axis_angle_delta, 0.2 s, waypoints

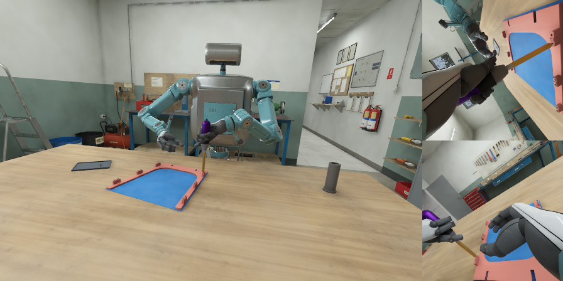R 514 -139 120, 32 91 -25, 94 -34 -3, 40, tips 15 19 124, 21 74 125, 4 75 126. L 611 -21 169, 87 -34 -36, 37 93 1, 0, tips 65 -96 79, 21 -32 78, 5 -28 64. Base. Camera 1304 138 353, -96 -15 -24, -17 99 4

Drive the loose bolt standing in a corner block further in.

right position: 0.0 0.1 0.0; gripper: 4.0; thumb: 0.0 0.0 0.0; index: 0.0 0.0 0.0; middle: 0.0 0.0 0.0
left position: -0.2 -0.4 0.1; rotation: 0.99 -0.16 0.03 1.5; thumb: -0.1 0.0 0.1; index: 0.1 -0.1 -0.7; middle: -0.1 -0.5 -0.6
base: 0.0 -0.1 0.0
